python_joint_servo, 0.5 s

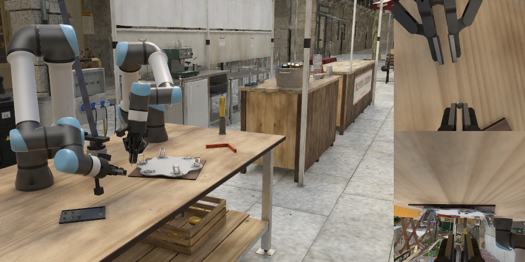R joints -38 11 134 91 43 24, 433 -317 85, 0 91 -41, -100 -2 -6, 12. L joints 47 35 81 122 80 -51, 428 -227 119, -4 -20 -98, -99 15 1, 6. Camera 1423 -1412 576, -49 84 -23, 86 50 -2
right.servo_j([-0.656, 0.184, 2.332, 1.584, 0.757, 0.423])
right.gripper.move(0.012)
left.servo_j([0.818, 0.608, 1.410, 2.137, 1.402, -0.894])
left.gripper.move(0.006)

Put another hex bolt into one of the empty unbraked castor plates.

right.servo_j([-0.695, 0.049, 2.306, 1.939, 1.075, 0.431])
right.gripper.move(0.010)
left.servo_j([0.855, 0.539, 1.561, 2.218, 1.556, -0.055])
left.gripper.move(0.000)
